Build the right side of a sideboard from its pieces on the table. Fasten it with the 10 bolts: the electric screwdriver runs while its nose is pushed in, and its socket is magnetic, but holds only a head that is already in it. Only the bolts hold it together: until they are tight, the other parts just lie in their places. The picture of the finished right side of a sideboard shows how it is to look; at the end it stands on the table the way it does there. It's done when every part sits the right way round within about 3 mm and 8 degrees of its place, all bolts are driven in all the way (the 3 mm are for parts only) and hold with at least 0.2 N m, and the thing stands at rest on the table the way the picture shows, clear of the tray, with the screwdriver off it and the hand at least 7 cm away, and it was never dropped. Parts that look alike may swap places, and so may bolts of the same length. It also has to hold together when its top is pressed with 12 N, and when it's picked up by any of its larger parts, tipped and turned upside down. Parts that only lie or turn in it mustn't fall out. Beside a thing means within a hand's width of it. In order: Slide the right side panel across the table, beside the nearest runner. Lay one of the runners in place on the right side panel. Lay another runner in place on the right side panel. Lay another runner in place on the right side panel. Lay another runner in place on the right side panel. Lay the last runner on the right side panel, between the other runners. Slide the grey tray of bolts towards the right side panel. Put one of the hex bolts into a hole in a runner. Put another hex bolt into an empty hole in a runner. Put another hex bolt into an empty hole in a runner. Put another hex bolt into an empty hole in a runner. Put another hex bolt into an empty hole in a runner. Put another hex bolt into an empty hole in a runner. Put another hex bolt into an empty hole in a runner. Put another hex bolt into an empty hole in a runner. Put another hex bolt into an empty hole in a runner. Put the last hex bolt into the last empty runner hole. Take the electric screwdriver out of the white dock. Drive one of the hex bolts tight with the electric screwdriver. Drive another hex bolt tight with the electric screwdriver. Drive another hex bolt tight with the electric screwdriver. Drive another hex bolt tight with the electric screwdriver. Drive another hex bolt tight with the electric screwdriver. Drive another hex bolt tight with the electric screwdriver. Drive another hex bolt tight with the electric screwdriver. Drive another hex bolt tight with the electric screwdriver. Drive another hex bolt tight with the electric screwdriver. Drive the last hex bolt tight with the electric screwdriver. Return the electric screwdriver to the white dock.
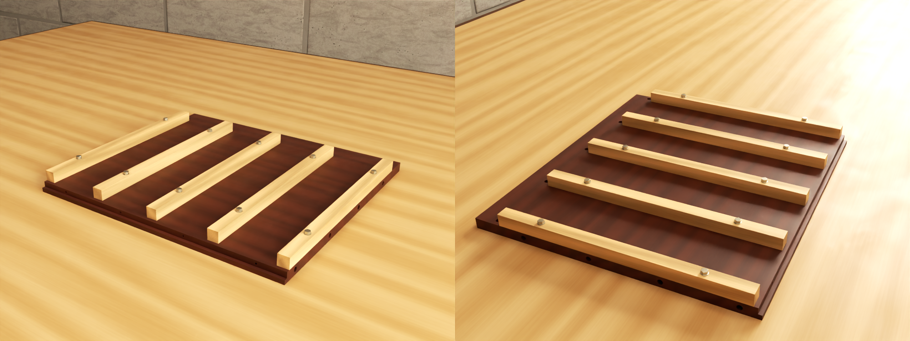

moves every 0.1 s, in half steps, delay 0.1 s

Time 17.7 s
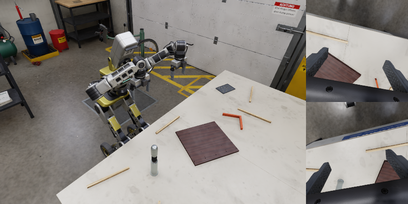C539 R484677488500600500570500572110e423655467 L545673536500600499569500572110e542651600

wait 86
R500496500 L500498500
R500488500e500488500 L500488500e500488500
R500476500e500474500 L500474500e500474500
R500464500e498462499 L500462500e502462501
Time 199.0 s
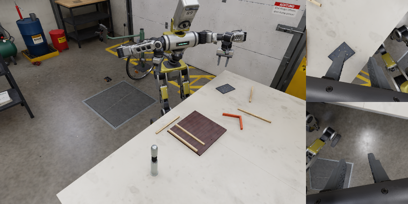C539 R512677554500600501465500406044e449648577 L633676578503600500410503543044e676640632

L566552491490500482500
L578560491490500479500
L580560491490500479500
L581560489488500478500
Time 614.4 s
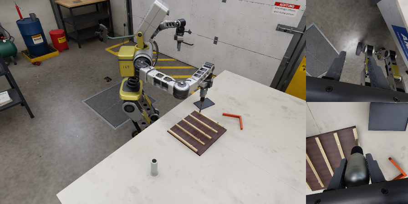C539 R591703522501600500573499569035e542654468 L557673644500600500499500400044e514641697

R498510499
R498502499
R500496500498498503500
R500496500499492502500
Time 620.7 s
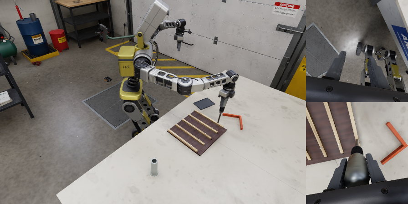C539 R617702494501600500572499569035e547652476 L557673644500600500499500400044e514641697

hold
R498512499
R498514499
hold
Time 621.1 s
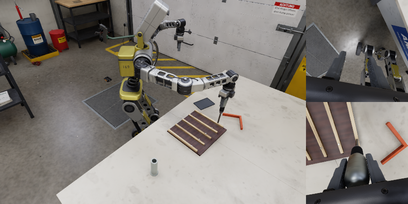C539 R617702494501600500572499569035e547652476 L557673644500600500499500400044e514641697

hold
hold
R497512498
hold
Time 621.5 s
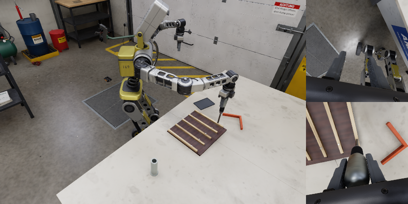C539 R617702494501600500572499569035e547652476 L557673644500600500499500400044e514641697

R498512499
hold
hold
hold
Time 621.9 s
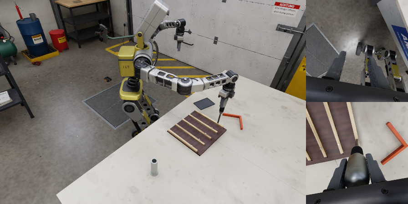C539 R617702494501600500573499569035e547652476 L557673644500600500499500400044e514641697

R498512499
hold
hold
hold
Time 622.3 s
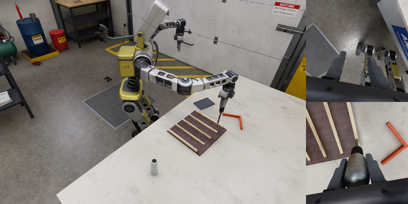C539 R617702494501600500573499569035e547652476 L557673644500600500499500400044e514641697

R497512498
hold
hold
R498512499
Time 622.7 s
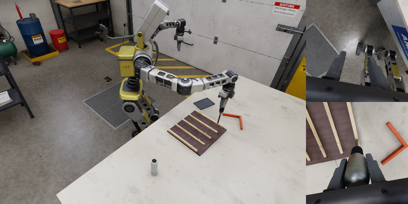C539 R617703494501600500572499569035e547652475 L557673644500600500499500400044e514641697

hold
hold
hold
R498512499
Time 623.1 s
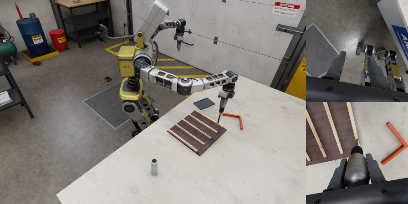C539 R617703494501600500573499569035e547652476 L557673644500600500499500400044e514641697

hold
hold
R497512498
hold
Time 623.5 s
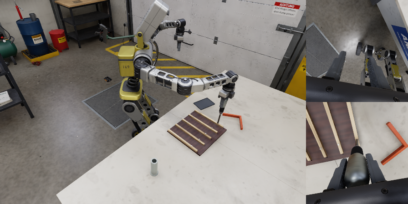C539 R617703494501600500573499569035e547652476 L557673644500600500499500400044e514641697

hold
R499514497
hold
hold
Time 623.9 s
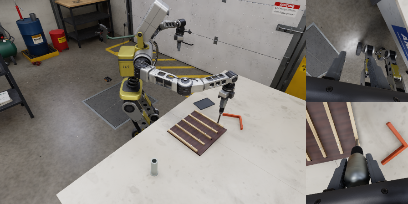C539 R617703494501600500572499569035e547652476 L557673644500600500499500400044e514641697

hold
R497512498
hold
R498514499
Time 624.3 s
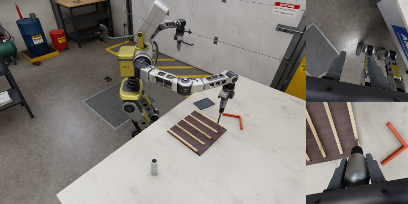C539 R617703494501600500572499569035e547652476 L557673644500600500499500400044e514641697

hold
hold
hold
hold
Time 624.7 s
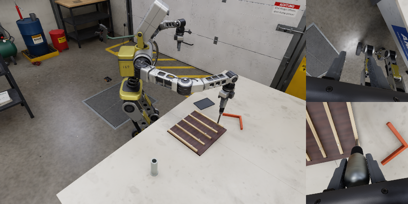C539 R617703494501600500572499569035e547652476 L557673644500600500499500400044e514641697

hold
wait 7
R499508497
R501500498
R500496500499496502500
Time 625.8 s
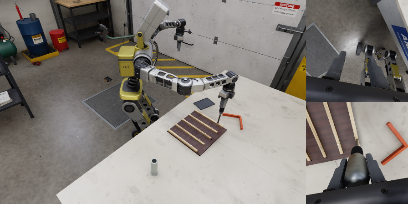C539 R617703494500600500572499569035e547652476 L557673644500600500499500400044e514641697

R500496500499492502500
R500490500499492502500
R500482500
R497468498
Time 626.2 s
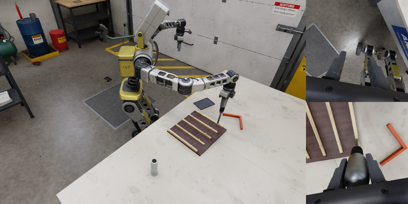C539 R618701494500600500569500572035e548652477 L558673644500600501499501400044e514641697

R493464496500500500500
R479474474501502498500
R458490451500504500500
R450500441502506501500
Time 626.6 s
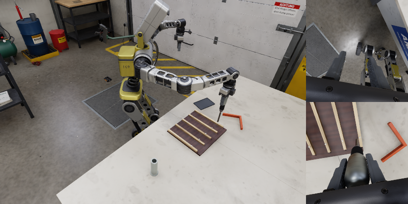C539 R614696490500600500570500572035e546649474 L558673644500600500499500400044e514641697

R453502448502506501500
R467506464500504500500
R481512478
R492510490
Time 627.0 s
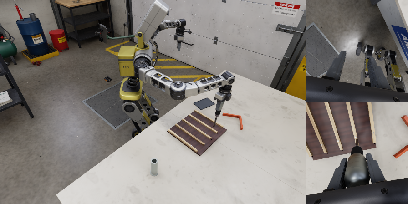C539 R606697480500600500572500569035e537650463 L557673644500600500499500400044e514641697

hold
hold
hold
R500498500500502500500
hold
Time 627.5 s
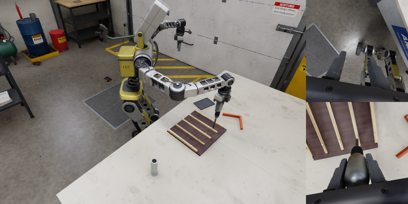C539 R605698479500600500573500569035e536651462 L557673644500600501499501400044e514641697

hold
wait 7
R498498503
R494500508
R493500510
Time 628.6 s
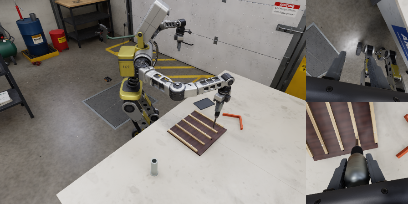C539 R605698479500600500573500568035e536651462 L557673644500600501499501400044e514641697

R494500508
R497500505
R499502502
hold
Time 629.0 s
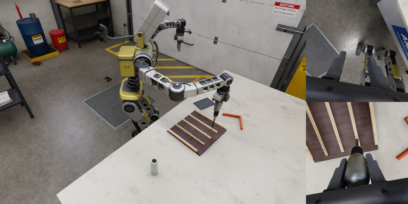C539 R604699481500600500573500568035e535651461 L557673644500600501499501400044e514641697

hold
hold
hold
R499498502
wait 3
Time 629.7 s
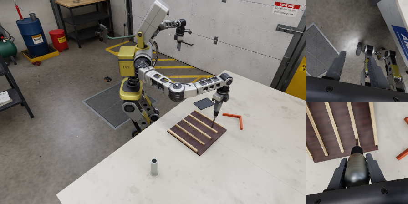C539 R604699481500600500573500568035e535651461 L557673644500600501499501400044e514641697

hold
R498502499
R498508499
R496522499
R494534498
R497526498
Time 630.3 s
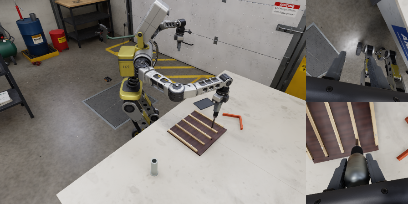C539 R604701481500600500573500568035e534652461 L557673644500600500499500400044e514641697

R499520497
R501516498
hold
hold
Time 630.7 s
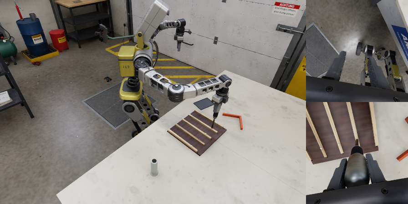C539 R604702481501600500573499568035e534653461 L557673644500600500499500400044e514641697

hold
hold
hold
hold
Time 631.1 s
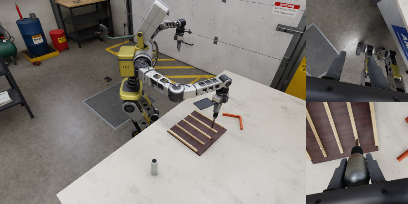C539 R604702481501600500573499568035e534653461 L557673644500600500499500400044e514641697

hold
hold
R497512498
R497514498
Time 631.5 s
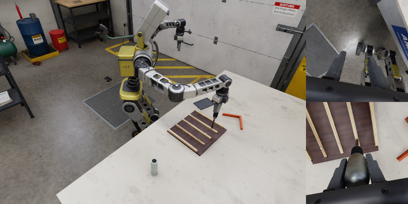C539 R604702481501600500573499568035e534653461 L557673644500600500499500400044e514641697

hold
hold
hold
hold
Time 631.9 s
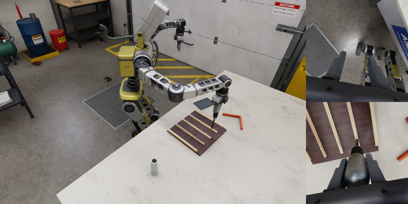C539 R604702481501600500573499568035e534653461 L557673644500600500499500400044e514641697

hold
hold
R498512499
hold
